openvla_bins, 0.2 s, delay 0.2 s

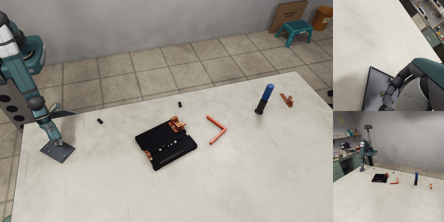R -536 165 1189, -7 68 73, 59 62 -52, 0, tips 18 38 105, 19 51 107, 7 45 63. Base. Camera 1047, 0 -65 -76

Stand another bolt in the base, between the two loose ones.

128 123 121 128 128 128 0 128 128 128 128 128 128 128 128 128 128 128 128
